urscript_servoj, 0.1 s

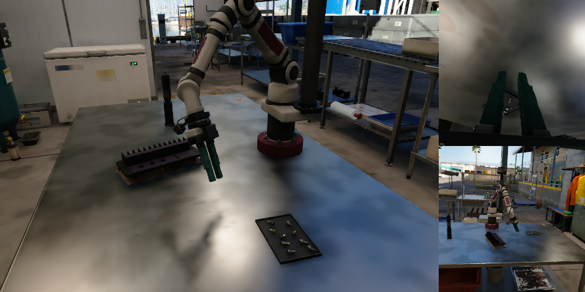R joints -24 39 105 27 49 -143, 327 257 75, -17 40 -90, -85 -52 -7, 17. Camera 518 965 480, -25 -88 -40, -96 29 -2
servoj([-0.4135, 0.6830, 1.8348, 0.4659, 0.8610, -2.4921])
rq_move(202)

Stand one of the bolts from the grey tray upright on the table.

servoj([-0.5136, 0.6943, 1.8682, 0.5963, 0.8239, -2.5034])
